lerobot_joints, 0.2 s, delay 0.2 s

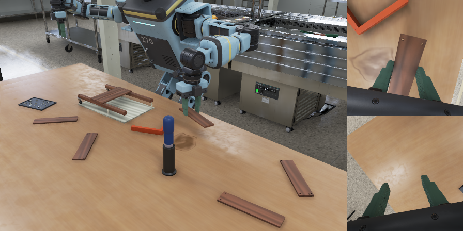R joints 115 70 -60 111 -83 113 -123, 441 -390 252, 0 0 -100, 26 97 0, 60. L joints 107 89 -83 99 -91 84 -95, 411 566 91, 0 0 -100, -97 25 0, 42. Torso joints 362. Base. Camera 1232 1317 619, -62 -65 -44, -72 70 0
{"right_j1.pos": 114.7, "right_j2.pos": 69.9, "right_j3.pos": -60.1, "right_j4.pos": 110.8, "right_j5.pos": -82.8, "right_j6.pos": 113.4, "right_j7.pos": -123.4, "right_grip.pos": 55, "left_j1.pos": 107.5, "left_j2.pos": 89.5, "left_j3.pos": -82.7, "left_j4.pos": 98.7, "left_j5.pos": -91.0, "left_j6.pos": 84.4, "left_j7.pos": -95.1, "left_grip.pos": 38, "t1.pos": 361.7, "forward.pos": 0.0, "left.pos": 0.0, "turn_left.pos": 0.0}

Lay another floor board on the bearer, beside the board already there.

{"right_j1.pos": 114.7, "right_j2.pos": 69.9, "right_j3.pos": -60.1, "right_j4.pos": 110.8, "right_j5.pos": -82.8, "right_j6.pos": 113.3, "right_j7.pos": -123.4, "right_grip.pos": 55, "left_j1.pos": 106.8, "left_j2.pos": 85.5, "left_j3.pos": -79.7, "left_j4.pos": 110.9, "left_j5.pos": -92.1, "left_j6.pos": 87.4, "left_j7.pos": -96.8, "left_grip.pos": 31, "t1.pos": 361.7, "forward.pos": 0.0, "left.pos": 0.0, "turn_left.pos": 0.0}
